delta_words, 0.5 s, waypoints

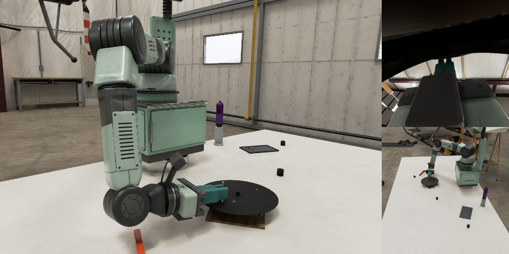R 73 267 598, 86 11 51, -51 0 86, 6. Camera 1091, 0 19 98, 100 -2 0

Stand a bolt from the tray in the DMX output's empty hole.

R up 4 away 2 tipaway 0 close 6
